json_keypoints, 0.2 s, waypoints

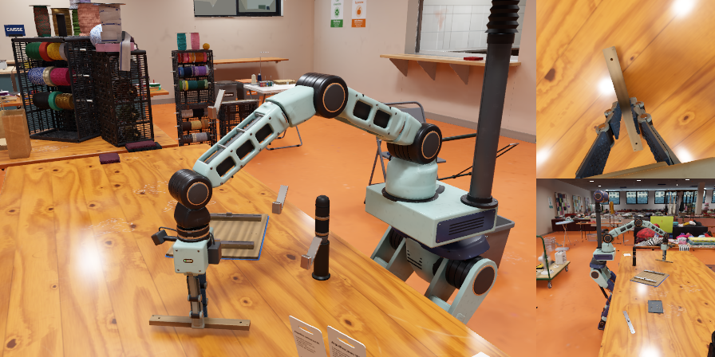R 668 103 44, 0 0 -100, -52 -85 0, 20. Base. Camera 891 933 620, -40 -86 -31, -90 43 -2
{"arm": {"points": [668.0, 102.9, 163.7, 678.1, 119.8, 43.6, 657.3, 85.8, 43.7]}, "base": [0.0, 0.0, 0.000]}

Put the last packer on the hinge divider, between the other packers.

{"arm": {"points": [667.9, 102.0, 186.7, 672.8, 110.3, 66.7, 662.3, 93.3, 66.7]}}
